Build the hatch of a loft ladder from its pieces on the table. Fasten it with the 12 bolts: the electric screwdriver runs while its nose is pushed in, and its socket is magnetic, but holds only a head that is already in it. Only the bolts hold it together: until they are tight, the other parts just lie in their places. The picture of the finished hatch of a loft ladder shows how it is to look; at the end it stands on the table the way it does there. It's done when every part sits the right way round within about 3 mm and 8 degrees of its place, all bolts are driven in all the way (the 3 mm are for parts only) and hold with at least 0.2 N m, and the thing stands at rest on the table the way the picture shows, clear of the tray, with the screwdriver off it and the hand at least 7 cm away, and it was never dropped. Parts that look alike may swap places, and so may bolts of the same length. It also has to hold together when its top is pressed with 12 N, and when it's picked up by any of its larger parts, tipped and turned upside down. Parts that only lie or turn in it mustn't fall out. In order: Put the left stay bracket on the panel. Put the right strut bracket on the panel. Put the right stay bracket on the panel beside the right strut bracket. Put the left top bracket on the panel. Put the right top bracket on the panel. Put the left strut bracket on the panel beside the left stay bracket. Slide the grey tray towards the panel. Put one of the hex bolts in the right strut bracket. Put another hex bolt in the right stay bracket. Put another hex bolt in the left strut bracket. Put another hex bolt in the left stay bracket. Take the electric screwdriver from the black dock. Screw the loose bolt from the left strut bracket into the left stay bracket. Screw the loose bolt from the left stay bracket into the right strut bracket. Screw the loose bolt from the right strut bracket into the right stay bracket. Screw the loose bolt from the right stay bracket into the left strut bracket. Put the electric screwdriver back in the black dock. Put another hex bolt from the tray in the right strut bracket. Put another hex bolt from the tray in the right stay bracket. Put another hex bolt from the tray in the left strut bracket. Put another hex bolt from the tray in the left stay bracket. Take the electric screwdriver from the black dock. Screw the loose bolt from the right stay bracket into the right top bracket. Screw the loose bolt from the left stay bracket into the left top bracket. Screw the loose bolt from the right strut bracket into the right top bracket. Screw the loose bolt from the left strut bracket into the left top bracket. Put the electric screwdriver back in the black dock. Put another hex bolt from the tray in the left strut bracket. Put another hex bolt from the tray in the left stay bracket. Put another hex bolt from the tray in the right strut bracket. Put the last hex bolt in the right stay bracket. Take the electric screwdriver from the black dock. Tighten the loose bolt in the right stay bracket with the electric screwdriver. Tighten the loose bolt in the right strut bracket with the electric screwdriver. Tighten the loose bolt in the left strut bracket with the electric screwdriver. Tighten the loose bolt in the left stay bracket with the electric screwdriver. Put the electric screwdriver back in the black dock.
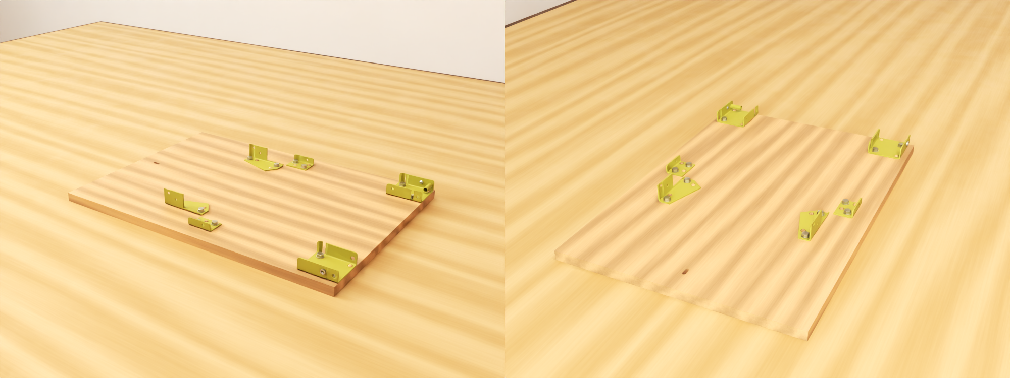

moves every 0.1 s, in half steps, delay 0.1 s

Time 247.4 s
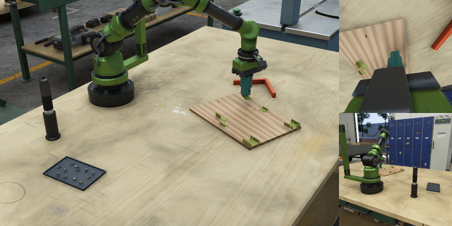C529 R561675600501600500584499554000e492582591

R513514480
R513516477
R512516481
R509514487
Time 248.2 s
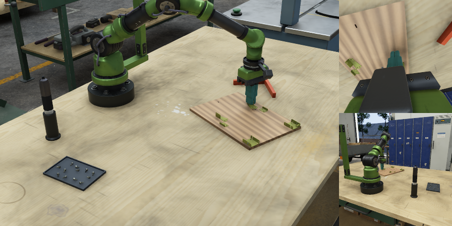C529 R565681595501600500584499554000e496587589

hold
hold
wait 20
R500502500
hold
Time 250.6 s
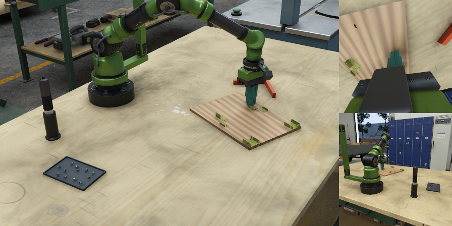C529 R565681595501600500584499554000e496588588

R500504500
R500504500
R500504500
R500504500
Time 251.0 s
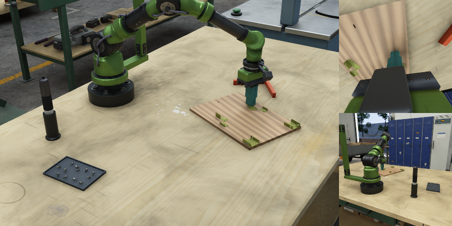C529 R565682595501600500584499554000e496588588

hold
R501504501
hold
R500504503501498499500
R499504501
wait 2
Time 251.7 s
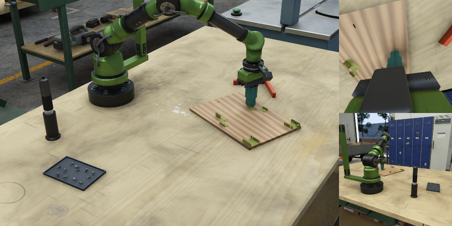C529 R565682595501600500584499555000e496588588

hold
R500502500
R501502499
hold
R500502500
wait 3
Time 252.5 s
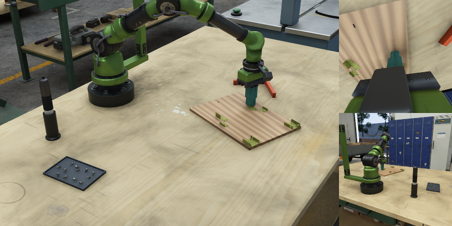C529 R565682595501600500584499555000e496588588

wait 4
R501502501501500501514
R501502501501500501511
hold
hold
R500502500
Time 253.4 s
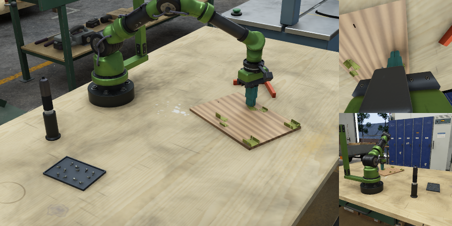C529 R565683595500600500584500555006e496588588

hold
hold
R500498500
R500496500
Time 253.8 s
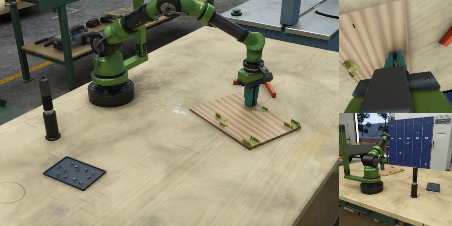C529 R565683595501600501584499555012e496588588

R500492500
R500486500500500500525
R500478500
R497472500
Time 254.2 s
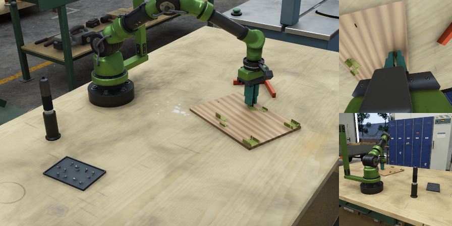C529 R565680595501600501584499555012e496588588

R497478500
R500488500
R501494501
hold
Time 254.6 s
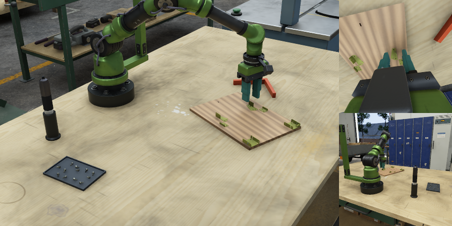C529 R565676594501600501584499555037e494585589

hold
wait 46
R497498494500506500475
R490496485500514500500
R479490470500526500500
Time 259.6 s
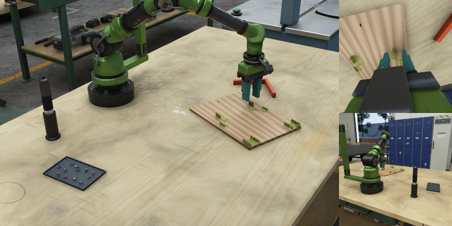C529 R564676594501600501585499553037e494585589

R467484450500542500500
R457482435500554500500
R450484428500560500500
R447490428500562500500
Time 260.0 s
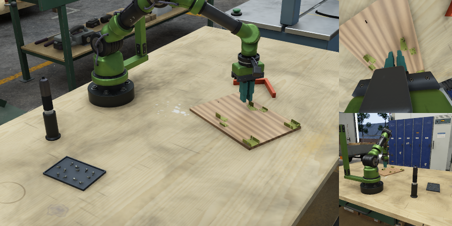C529 R558673584501600500596499526012e488580587

R444496428500562500500
R443498430501562501500
R443500433501562501500
R441500434499562501500
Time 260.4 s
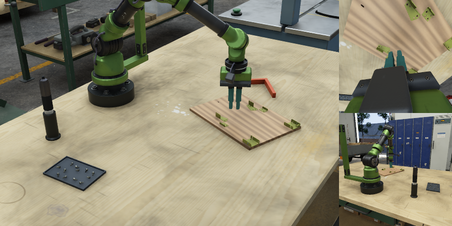C529 R545672569501600500598499479012e479575584

R437500436499562501500
R436500434500562500500
R434502436500562500500
R433504437501562501500
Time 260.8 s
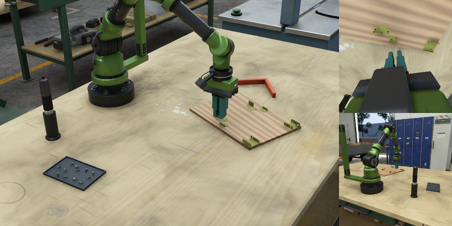C529 R532672554501600500577499436012e472572583

R432502439501562501500
R429500441500562500500
R427500440499560501500
R426500442499560501500
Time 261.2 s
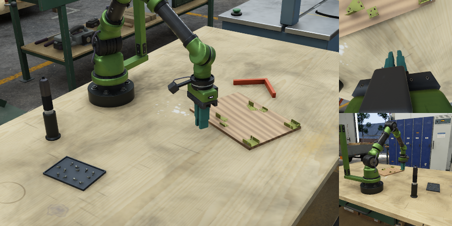C529 R517672541501600500539500408012e467570581

R426498444500562500500
R426498447500562500500
R423500447500562500500
R420502447500562500500
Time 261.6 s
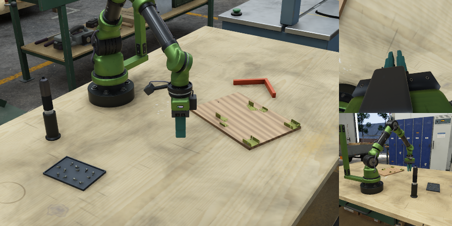C529 R500672528500600500493500400012e462570579

R419502449501562501500
R419500455501562501500
R419498457499562501500
R419500460499560501500e474504487
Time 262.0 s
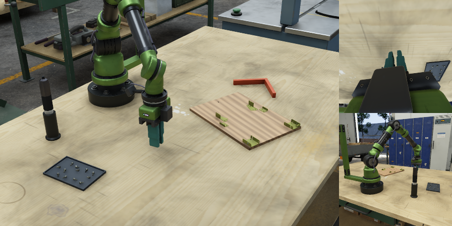C529 R483672518500600500447500415012e458570576

R417500463500560500500
R415502465500562500500
R417502463500562500500
R415500465500562500500
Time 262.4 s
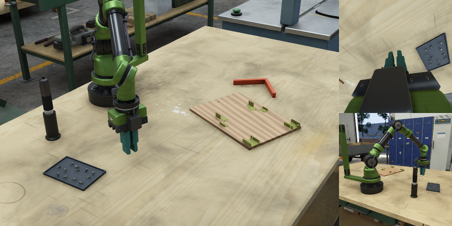C529 R465672509500600500414500448012e452572573

R414500466500562500500
R415500467499562501500
R413498470499562501500
R414498472500560500500
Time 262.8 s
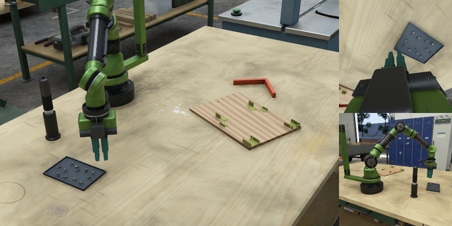C529 R446672502500600500400500494012e448575568

R416502473500560500500
R424506476499556501500
R437506482499548501500
R456506489500534500500
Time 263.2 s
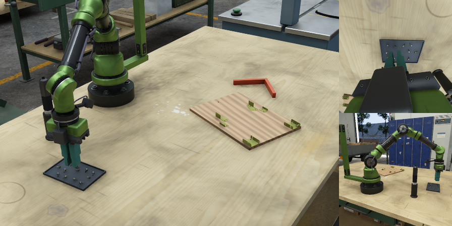C529 R428673496500600500408500538012e444580563

R477504495500518500500
R491502497
hold
R500500500500500500500
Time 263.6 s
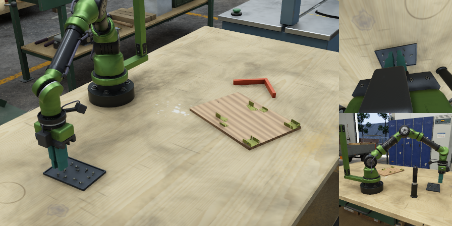C529 R421673494500600500415500553012e442582561

hold
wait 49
R511502497
R529504492
R555508485
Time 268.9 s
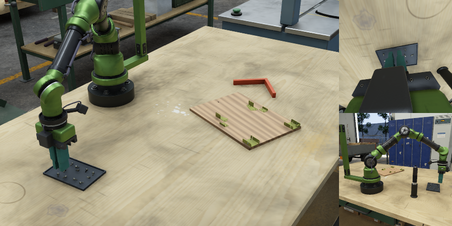C529 R423674494500600500415500553012e442582561

R577512479
R576510481
R551506487
R525504494499498499500
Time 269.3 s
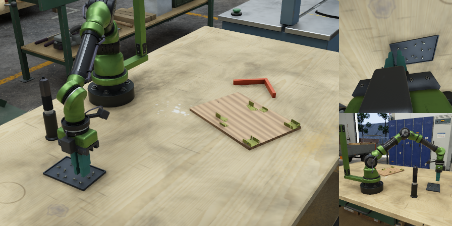C529 R438676490500600501415499553012e449585559

hold
R501500499
hold
hold
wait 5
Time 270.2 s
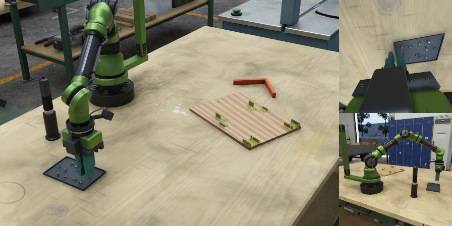C529 R440676489500600500415500552012e450586559

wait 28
R500504500
R501512501
R501524501
R501530501
R500530500
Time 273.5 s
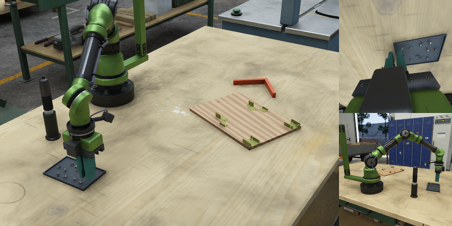C529 R440679489500600500415500552012e450587558

R500524497
R501518499
R501512501
R501506501
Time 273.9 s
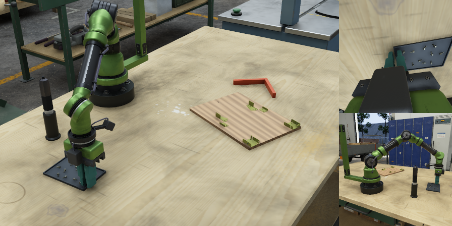C529 R440684489500600500415500552012e450589557

R500504500
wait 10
R500500500
R500498500
hold
R500498500500500500489
hold
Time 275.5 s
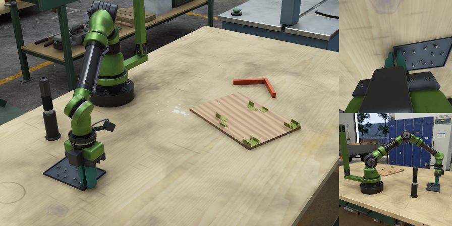C529 R440685489500600500415500552012e450589557

hold
hold
hold
hold
hold
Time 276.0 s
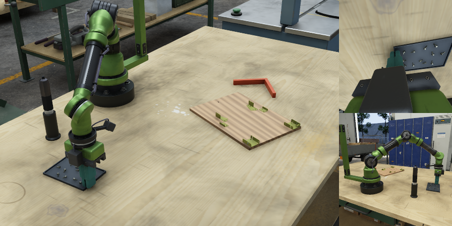C529 R440685489500600500415500553003e450589557

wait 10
R503502503500496500500
R506502505500492500500
R516502512501484501500
R526502519501476501500
R536502523500470500500
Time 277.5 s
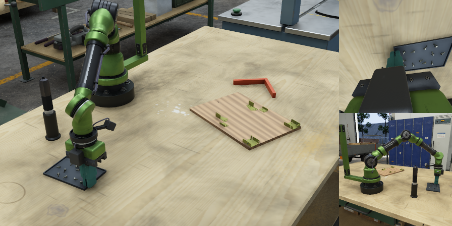C529 R441685490499600500413500549003e451588557

R540504524500466497500
R545504525500464497500
R549502530503460497500
R552502529503462497500
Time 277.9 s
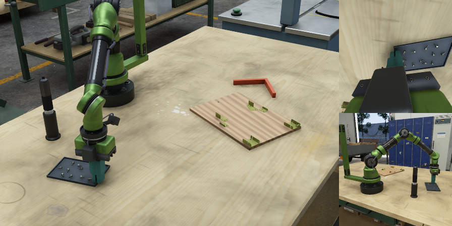C529 R447685495499600499404499528003e452584561

R553504531504462496500
R552504529503462497500
R552504529503462500500
R552502529501464499500
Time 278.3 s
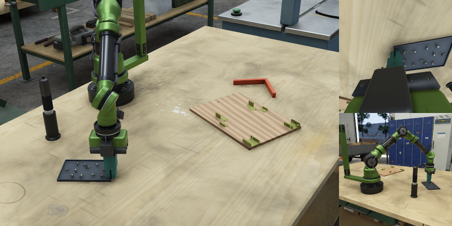C529 R455685500499600499400499501003e454581564

R553502531501462499500
R552496529503462497500
R552496529503464497500
R546496527501464496500
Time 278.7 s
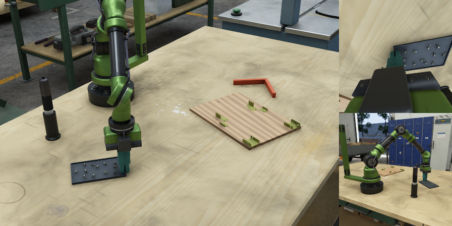C529 R464685506498600500403498474003e456578567

R546498527501462499500
R545498528501462499500
R548498528501464499500
R549498532501462496500
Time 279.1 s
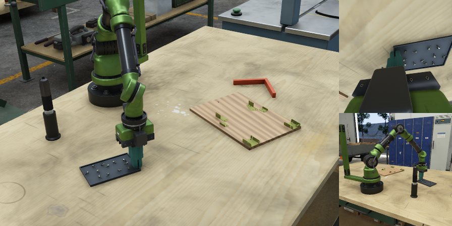C529 R471685512498600499413498451003e458576569

R545498531500462497500
R542498528499464499500
R542498526499466499500
R539496523501468499500
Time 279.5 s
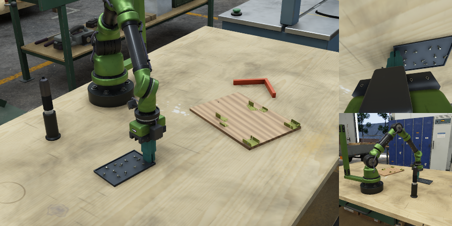C529 R480685518499600500429499429003e459575572

R535496519501472499500
R525496515500480500500
R516496509499486499500
hold
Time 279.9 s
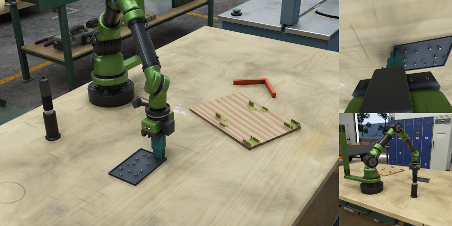C529 R487685522499600500444499417003e461574573

R506498500500496500500
hold
hold
hold
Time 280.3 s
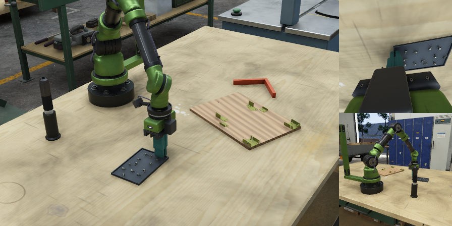C529 R488685523499600500446499416003e461574573

hold
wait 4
R501502499500496497515
R501502499500496497508
hold
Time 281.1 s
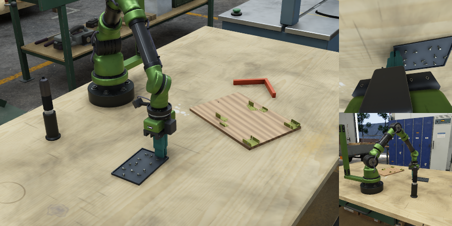C529 R488685523500600500446500416003e461574573

hold
hold
hold
R499500501
R497498500
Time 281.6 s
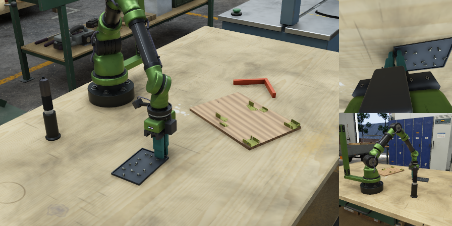C529 R488685523500600500447500415011e461574573

R499490499
R500478500
R500470500
R500466500
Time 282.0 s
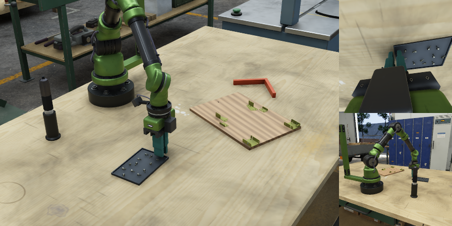C529 R488683523500600500448500415011e460573574

R500470500
R500482500
R499492499
hold
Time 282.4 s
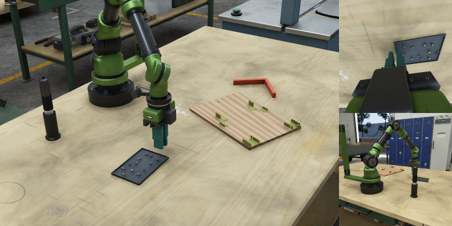C529 R488677523500600500448500415011e459570577

R500500500
hold
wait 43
R498498496500504500500
R495496490499510499500
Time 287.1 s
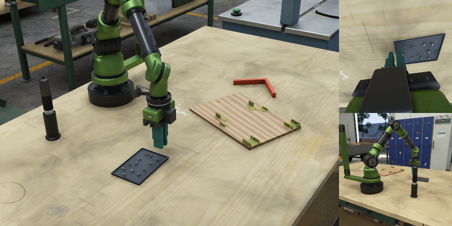C529 R488676523500600500447500415011e459570577

R491492478496522496500
R486486462491536492500
R481486452490548488500
R477490448487554488500
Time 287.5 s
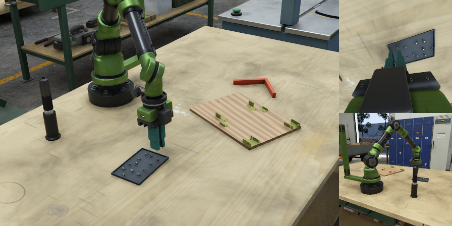C529 R485674517504600495431499428011e458570577

R476498447485556489500
R473508447484554491500
R473518453484550493500
R479522464487542496500
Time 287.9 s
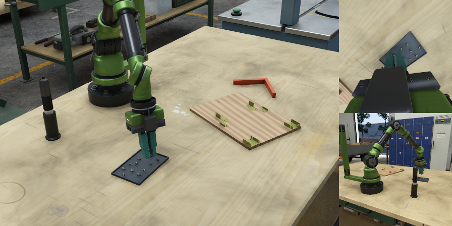C529 R479675505507598482407500462011e458571576

R485518475491530497500
R491510486494516497500
hold
hold
